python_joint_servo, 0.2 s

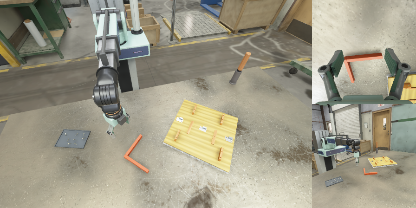R joints 5 89 81 81 0 -89 -43, 671 -49 98, 0 0 -100, -62 78 0, 80. Torso joints 605. Base. Camera 1029 27 670, -61 16 -77, 26 96 -1
arm.servo_j([0.080, 1.556, 0.081, 0.081, 0.002, -1.556, -0.751])
arm.gripper.move(0.080)
torso.move(0.605)
base.move(0.000, 0.000, 0.000)

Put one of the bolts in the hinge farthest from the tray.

arm.servo_j([0.194, 1.559, 0.076, 0.076, 0.003, -1.560, -0.594])
